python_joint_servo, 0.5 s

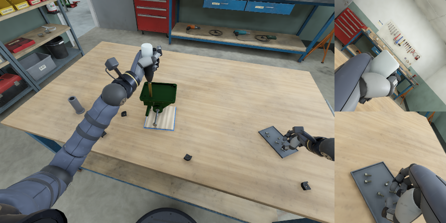R joints 40 78 -71 93 43 -28 74, 513 -478 23, 11 22 -97, 89 -45 0, 6, tips 17 32 107, 18 63 108, 6 43 74, -10 40 66, -22 39 60. L joints 25 26 -23 115 18 -26 102, 602 76 367, 42 -91 6, -89 -42 -18, 0, tips 36 -64 103, 20 -35 74, 6 -33 73, -9 -28 70, -20 -27 68. Torso joints 689. Base. Head 7 50. Camera 126 9 636, 64 8 -77, 12 -99 0
right.servo_j([0.691, 1.360, -1.238, 1.622, 0.749, -0.493, 1.297])
right.gripper.move(0.006)
right.move_thumb(0.017, 0.032, 0.107)
right.move_index(0.018, 0.063, 0.108)
right.move_middle(0.006, 0.043, 0.074)
right.move_ring(-0.010, 0.040, 0.066)
right.move_little(-0.022, 0.039, 0.060)
left.servo_j([0.435, 0.454, -0.410, 2.012, 0.323, -0.462, 1.777])
left.gripper.move(0.000)
left.move_thumb(0.036, -0.064, 0.103)
left.move_index(0.020, -0.035, 0.074)
left.move_middle(0.006, -0.033, 0.073)
left.move_ring(-0.009, -0.028, 0.070)
left.move_little(-0.020, -0.027, 0.068)
torso.move(0.689)
base.move(0.000, 0.000, 0.000)
head.move(0.123, 0.873)

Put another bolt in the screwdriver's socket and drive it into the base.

right.move_index(0.018, 0.063, 0.107)
right.move_middle(0.007, 0.044, 0.074)
right.move_little(-0.021, 0.039, 0.059)
left.servo_j([0.434, 0.456, -0.403, 2.015, 0.332, -0.455, 1.781])
left.move_thumb(0.034, -0.074, 0.096)
left.move_index(0.021, -0.044, 0.051)
left.move_middle(0.006, -0.044, 0.052)
left.move_ring(-0.010, -0.041, 0.047)
left.move_little(-0.022, -0.039, 0.048)
